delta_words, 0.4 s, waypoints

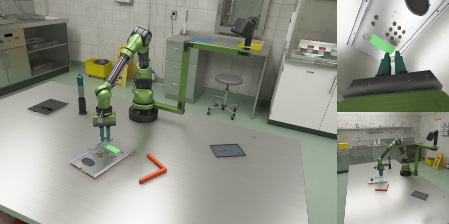R -242 642 993, 0 100 1, -97 0 -23, 16. Camera 703, 3 44 90, 100 -7 0

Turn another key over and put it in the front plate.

R right 10 down 11 near 38 ccw 35 close 3
